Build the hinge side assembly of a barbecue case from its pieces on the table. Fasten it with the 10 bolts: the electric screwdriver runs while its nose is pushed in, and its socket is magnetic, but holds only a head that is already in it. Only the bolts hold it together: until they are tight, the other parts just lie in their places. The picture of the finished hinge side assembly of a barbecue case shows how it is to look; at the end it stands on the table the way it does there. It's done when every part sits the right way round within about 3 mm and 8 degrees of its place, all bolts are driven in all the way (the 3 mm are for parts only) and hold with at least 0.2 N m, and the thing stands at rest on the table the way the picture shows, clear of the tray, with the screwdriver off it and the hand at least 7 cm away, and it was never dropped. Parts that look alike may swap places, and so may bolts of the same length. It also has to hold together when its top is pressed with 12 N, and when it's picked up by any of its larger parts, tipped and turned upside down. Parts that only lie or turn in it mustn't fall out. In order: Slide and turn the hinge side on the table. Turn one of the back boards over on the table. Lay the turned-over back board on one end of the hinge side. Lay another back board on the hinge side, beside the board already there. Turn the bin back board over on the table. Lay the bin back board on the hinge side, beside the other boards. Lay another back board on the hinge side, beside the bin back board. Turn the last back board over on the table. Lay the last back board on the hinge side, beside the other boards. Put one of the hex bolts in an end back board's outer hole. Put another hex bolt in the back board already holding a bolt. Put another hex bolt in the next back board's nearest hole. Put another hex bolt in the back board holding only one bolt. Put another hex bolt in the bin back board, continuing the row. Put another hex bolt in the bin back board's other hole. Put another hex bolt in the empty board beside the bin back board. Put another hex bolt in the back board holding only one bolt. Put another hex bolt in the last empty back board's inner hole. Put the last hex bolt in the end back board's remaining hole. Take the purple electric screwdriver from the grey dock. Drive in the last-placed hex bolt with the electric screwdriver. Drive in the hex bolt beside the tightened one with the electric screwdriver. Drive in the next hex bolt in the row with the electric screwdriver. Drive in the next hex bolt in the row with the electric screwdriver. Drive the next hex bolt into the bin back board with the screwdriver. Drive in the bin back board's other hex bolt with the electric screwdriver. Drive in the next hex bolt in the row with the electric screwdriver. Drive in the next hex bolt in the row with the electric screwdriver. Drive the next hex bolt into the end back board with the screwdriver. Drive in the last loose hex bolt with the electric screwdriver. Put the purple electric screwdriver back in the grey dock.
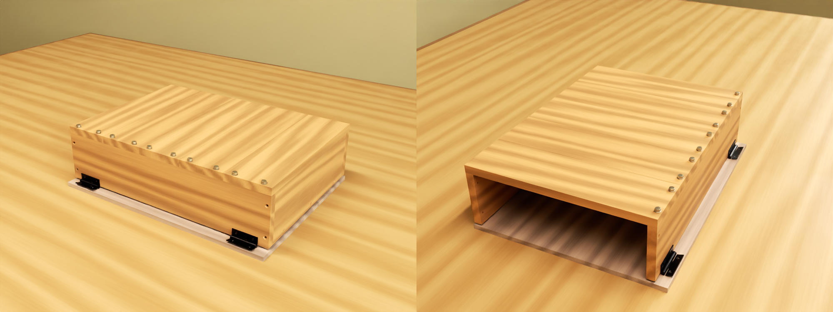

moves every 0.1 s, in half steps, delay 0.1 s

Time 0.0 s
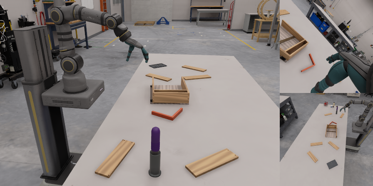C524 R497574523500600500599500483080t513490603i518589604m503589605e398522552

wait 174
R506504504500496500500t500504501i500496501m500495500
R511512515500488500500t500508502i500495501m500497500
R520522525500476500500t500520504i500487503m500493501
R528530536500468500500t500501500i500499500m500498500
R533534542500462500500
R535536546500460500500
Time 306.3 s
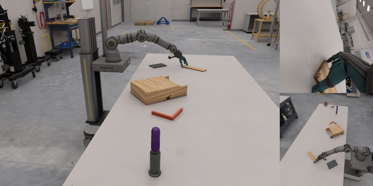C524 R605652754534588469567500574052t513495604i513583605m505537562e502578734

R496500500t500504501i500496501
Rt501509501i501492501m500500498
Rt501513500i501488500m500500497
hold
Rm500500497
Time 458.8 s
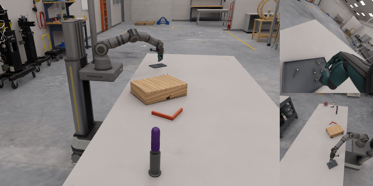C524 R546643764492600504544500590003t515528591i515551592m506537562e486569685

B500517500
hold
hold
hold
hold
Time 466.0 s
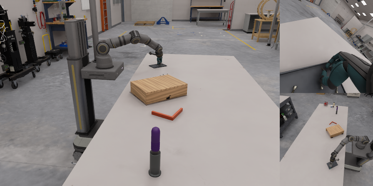C524 R544653772492600503543500590003t515528591i515551592m506537562e489574695

R498500498
R498502498
Rt500502500i500498500
Rt500504499i500497499
R500500498t500504498i501497498m500500498
Rt500504498i501497498m500500497
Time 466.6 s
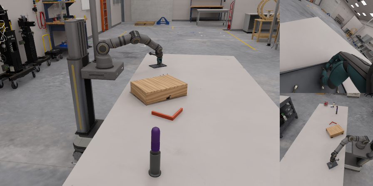C524 R544654772492600503543500590001t515529591i515550592m506536562e489574695

R500500498t500503499
Rm500500497
Ri500499500m500500497
Rt500501500i500499500
Ri500499500m500500497
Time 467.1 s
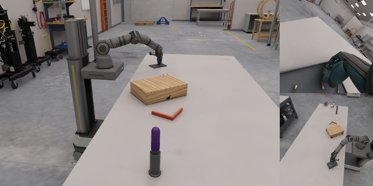C524 R544654772492600503543500590000t515533589i516547590m506537558e489575695

Rt500502499i500499500
Ri500499500
Rm500501499
Rt500501500i500498500
hold
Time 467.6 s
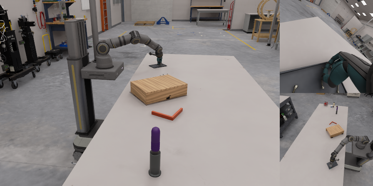C524 R544654772492600503543500590000t515534589i516546590m506537555e489575695

hold
Rt500502499
hold
Rt500502500i500498499
R500502498
hold
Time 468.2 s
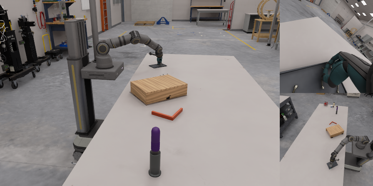C524 R544654772492600503543500590000t515534589i516546591m506538554e489575695

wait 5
R500500498
R500496498
R500490498
R500484498
R500478500
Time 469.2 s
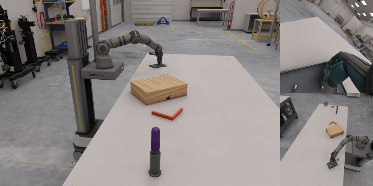C524 R544653772492600503543501590000t515534590i516546591m506538554e489574695

R498474500t500502499i500497498
R498474500
hold
R500492498
hold
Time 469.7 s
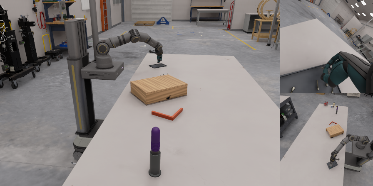C524 R544649772492600503544500590000t515534590i516546591m506538554e488571695

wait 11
R499496490t500501500
R496494466498504498500i500498499
R494488437496508496500m500500501
R492486413494510494500
R490484399494510494500m500499502
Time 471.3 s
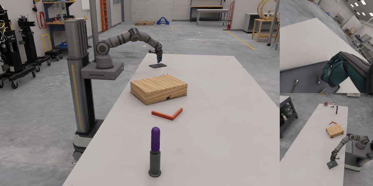C524 R543648767493600503545501589000t515534590i516546591m506538554e487568691

R489482389494512494500
R489482387494512496500
R489480387492514495500m500500501
R491482387492512493500
R489482387492512493500m500500501
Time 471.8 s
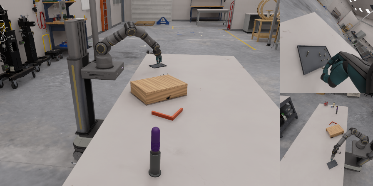C524 R541644743498600499554502584000t515534590i516546591m506537556e480555677

R489482385492512493500
R489480387492514493500
R489480387492514493500
R489482387492514493500
R489482387492512495500
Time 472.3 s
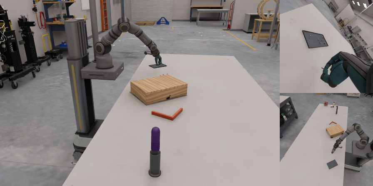C524 R539640718504600493562503578000t515534590i516545591m506537557e469546666

R489482387492512495500t500501500
R489482385494512494500
R487484385494514494500
R487484385492514493500
R489484387492514493500
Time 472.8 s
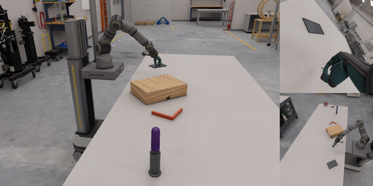C524 R536636692508599487570503571000t515534590i516545591m506537557e457542655

R489484385492512493500
R489482385492512493500
R489482385492512493500
R491484387492514493500
R491484387492514493500m500500501
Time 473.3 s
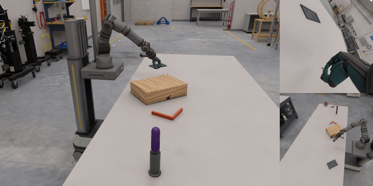C524 R533633666512597481577503564000t515534590i516545591m506537557e446541648

R491484387492514493500
R491482387494512494500
R491482389494512494500
R491484393494512494500
R492488401492512493500
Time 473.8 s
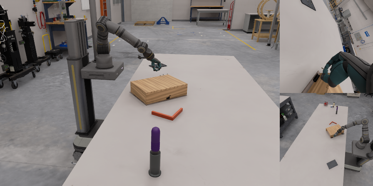C524 R531629640515596475583502555000t515534590i516545591m506536558e437543641

R494492411492510493500
R495496424494510496500
R494504439496508496500
R496514464
R499520482
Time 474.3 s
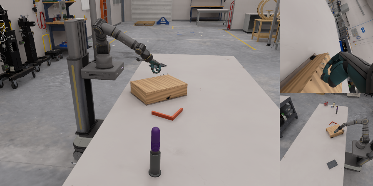C524 R529627621516594469587501548000t515534590i516545591m506536558e433547637

R500516496
hold
hold
hold
hold
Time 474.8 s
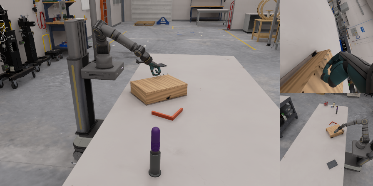C524 R529630619517593469588500548000t515534590i516545591m506536558e433549635

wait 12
Rt499500500
hold
hold
Ri500499499
Rt500501500
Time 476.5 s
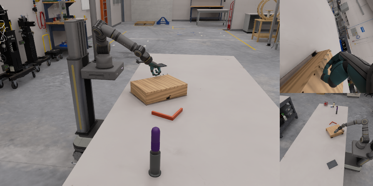C524 R529630619517593469588500548000t514534590i516545591m506536558e433548635

hold
hold
hold
hold
hold
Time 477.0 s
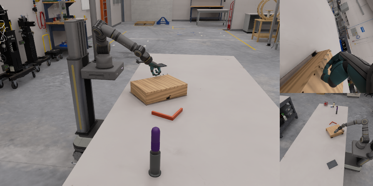C524 R529630619517593469588500548000t514534590i516546591m506536558e433548635

R500500500502500500500i500499500
R498502502504502502500
R498504502t501500500m500500501
R498506502502500502500
R500506502
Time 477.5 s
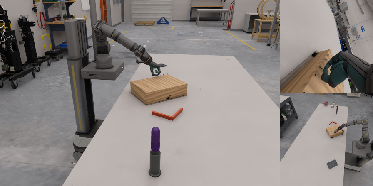C524 R529630619516594470588500547000t514534590i516546591m506536558e433549635

R500506502
Rm500500501
hold
R500502500
hold
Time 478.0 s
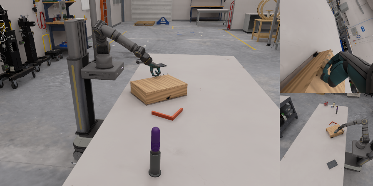C524 R529631619516594470588500548000t515534590i516545591m506536559e433549635

hold
R500500502t499500500
R500500502498500498500
R500498502494500496500
R500498502488500493500
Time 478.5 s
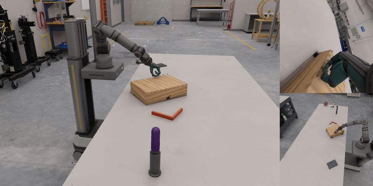C524 R528632620516594470588500548000t514534590i516545591m506536560e433549635

R500498502484500493500
R500500502481500491500
R498500504479500489500
R498500504477500486500t501501500
R498500504475500486500
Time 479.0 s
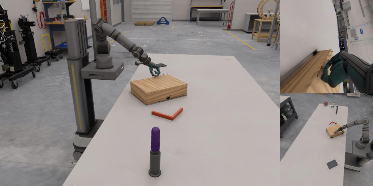C524 R528632620523588458588500547000t514534590i516545591m506536560e433546638

R500500504475500486500
R498500504475500486500
R498500504477500486500
R498500504477500486500
R500500502477500486500
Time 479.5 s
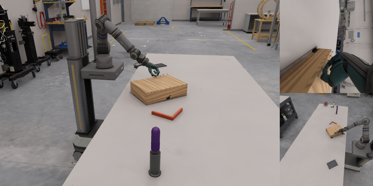C524 R528631620532575442588500548000t515534591i516545591m506536560e436540644

R500500502475500486500t500500499
R498500502475502486500
R498500504475502486500
R498500504475500488500
R498502502475500488500t500501500
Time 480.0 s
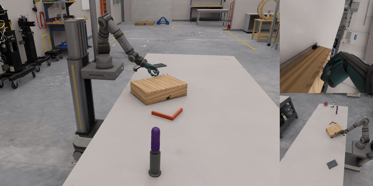C524 R528631620538559428588500547000t515534590i516545591m506536560e441539649

R498504502477500488500
R500504502479500489500
R500502504483500489500
R500502502485500491500e507516482
R500502502488500493500
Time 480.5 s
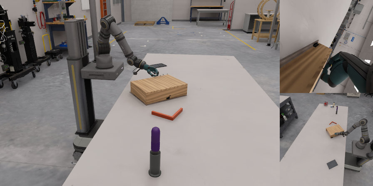C524 R528631620543542420588500547000t515534590i516545591m506536560e445541647

R500502500492500495500
hold
R500500500498500498500
hold
hold
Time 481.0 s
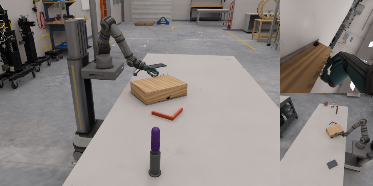C524 R528631620544537418588500547000t515534590i516545591m506536560e445543645

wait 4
Rt500499500
Ri500501500
Rt500498500i500502500
Rt500495500i499505500
Rt500495500i499505500m500500502
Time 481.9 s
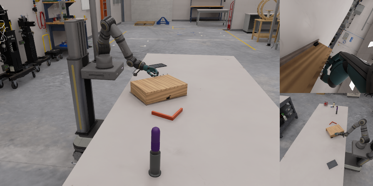C524 R528631620544537418588500547000t515533590i516546591m506536560e445543645

hold
Rt500497500
hold
Rm499500501
R498496506504500502500
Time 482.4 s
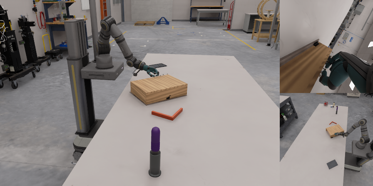C524 R528631620544537418588500547003t515528590i515551591m506536561e445543645

R493492514512500507500
R493486514519500511500
R497484508527500516500
R500484500531500518500
R502484496533500518500
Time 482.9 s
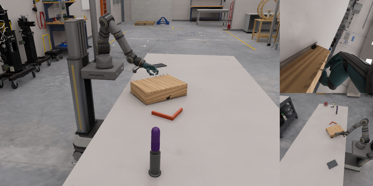C524 R527629623541550424588500547004t515527590i515551591m505536562e442538650

R502484494533500518500
R504484494533500518500
R502486494531500518500
R502488494529500516500
R502490496521500511500
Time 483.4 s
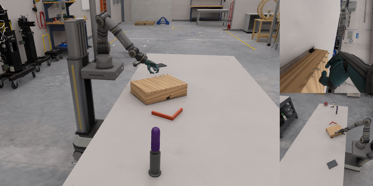C524 R527627623532573439588500547004t515527590i515551591m505536562e436536652

hold
hold
hold
R500500500
hold
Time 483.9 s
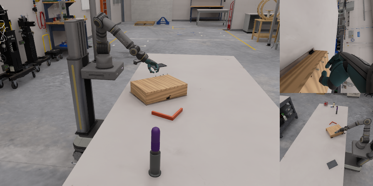C524 R527626622530578445588500547004t515527590i515551591m505536562e433537648

hold
hold
hold
hold
hold
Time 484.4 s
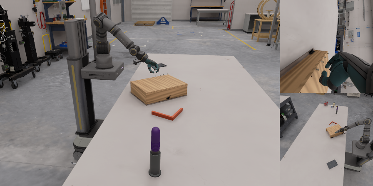C524 R527626622530578445588500547004t515527590i515551591m505536562e433537648

hold
hold
hold
hold
hold
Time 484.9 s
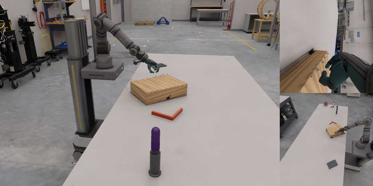C524 R527626622530578445588500547004t515527590i515551591m505536562e433537648

hold
hold
hold
hold
hold
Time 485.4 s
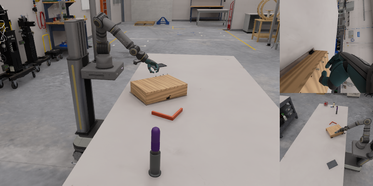C524 R527626622530578445588500547004t515527590i515551591m505536562e433537648

hold
hold
hold
hold
hold
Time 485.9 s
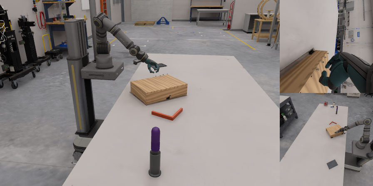C524 R527626622530578445588500547004t515527590i515551591m505536562e433537648

hold
hold
hold
hold
hold
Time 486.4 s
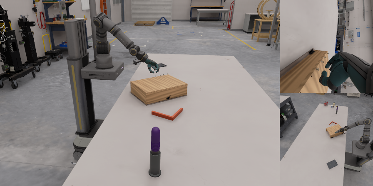C524 R527626622530578445588500547004t515527590i515551591m505536562e433537648

hold
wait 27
R502500504
R504502526504500502500
R507506553508500505500
R511508581512500507500
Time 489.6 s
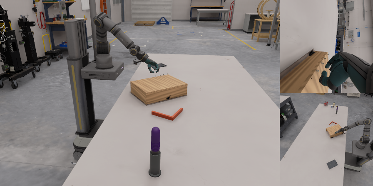C524 R527626625529579446588500547004t515527590i515551591m505536562e433537649

R512510597514502507500
R513512607515502509500
R513512611517502509500
R515514613517500509500
R517514613517500509500
